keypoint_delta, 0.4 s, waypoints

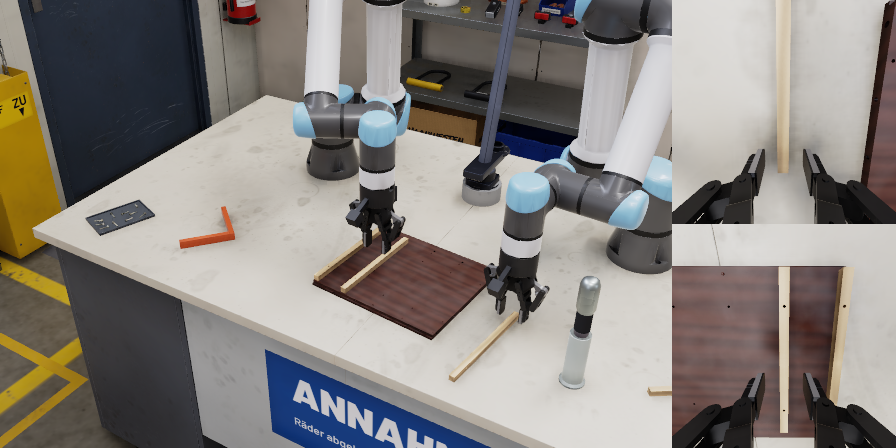R 72 946 1421, 0 100 0, -79 0 62, 42. L 339 990 1230, 0 100 0, -76 0 65, 42. Camera 1026, -1 54 84, 100 2 0

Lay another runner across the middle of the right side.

R500500500500500500500500500 L501508500500500501500500501
